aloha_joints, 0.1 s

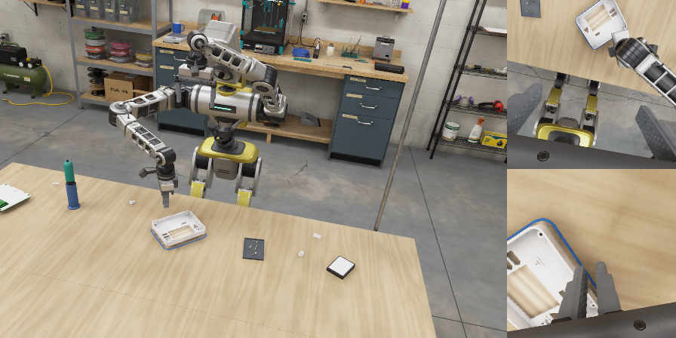R joints 88 33 -104 96 86 -76 125, 451 -128 77, 0 -1 -100, -88 -48 0, 12. L joints 133 -3 -89 49 126 -115 61, 403 -32 500, 0 -1 -100, 0 -100 1, 110. Torso joints 379. Base. Camera 1746 375 1036, -86 -11 -49, -18 98 9
[2.325, -0.057, -1.553, 0.860, 2.206, -2.008, 1.073, 1.00, 1.537, 0.575, -1.810, 1.680, 1.507, -1.321, 2.187, 0.11, 0.379, 0.000, 0.000, 0.000]

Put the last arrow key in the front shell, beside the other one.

[2.322, -0.053, -1.554, 0.868, 2.206, -2.003, 1.077, 1.00, 1.535, 0.745, -1.829, 1.792, 1.476, -1.306, 2.239, 0.11, 0.381, 0.000, 0.000, 0.000]
